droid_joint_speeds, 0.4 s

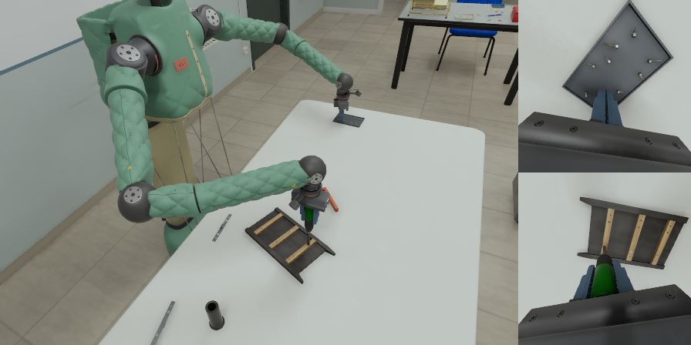R joints 56 47 -62 94 68 -93 -49, 812 -316 160, 0 -1 -100, -100 -1 0, 31. L joints 31 68 -52 98 67 -75 52, 661 554 15, 0 0 -100, 43 -90 0, 2. Torso joints 770. Camera 1070 -1028 1011, -40 65 -65, 88 46 -8

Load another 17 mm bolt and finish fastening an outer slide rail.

[0.00, 0.02, 0.02, 0.03, 0.02, 0.00, 0.00, 1.00, 0.02, 0.04, 0.02, 0.06, 0.03, -0.04, 0.02, 1.00, 0.000]
